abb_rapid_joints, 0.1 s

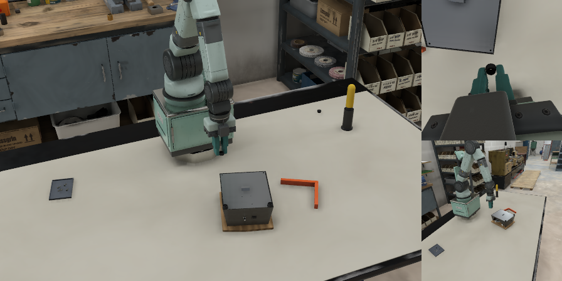R joints -4 21 0 140 0 18 4, 305 -8 187, 0 0 -100, -1 -100 0, 17. Camera 1723 -533 1198, -79 28 -54, 35 94 -3
MoveAbsJ [-4.3,21.5,-0.1,140.4,-0.2,18.0,4.5], vmax, fine, tool0;
g_MoveTo 17.0;

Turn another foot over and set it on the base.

MoveAbsJ [-4.3,22.0,-0.1,140.4,-0.3,17.5,4.4], vmax, fine, tool0;
g_MoveTo 12.4;
